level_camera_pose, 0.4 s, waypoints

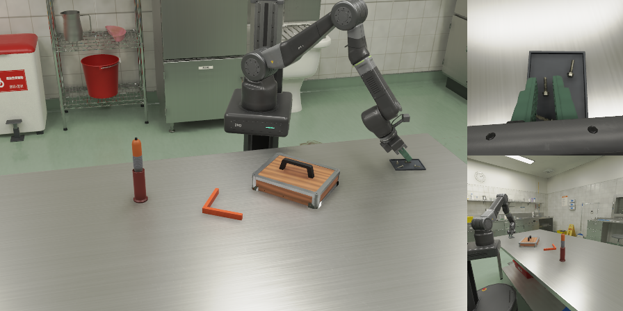R 663 973 1850, 67 74 11, 15 0 -99, 17. Base. Camera 1005, 1 47 88, 100 -1 0
R666743712567574511515500401017 B500500500

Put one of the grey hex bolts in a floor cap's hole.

R666747713567573509514500401017
